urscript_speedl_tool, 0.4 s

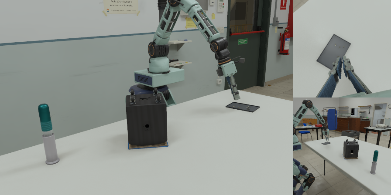R 449 382 1258, 32 94 -12, 2 -13 -99, 6. Base. Camera 1216, -1 28 96, 100 5 0

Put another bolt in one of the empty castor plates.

speedl(in_tool([-0.128, 0.075, -0.090, -0.51, -0.03, 0.45]), a=5)
rq_move(244)
set_base([0.000, 0.000, 0.000])
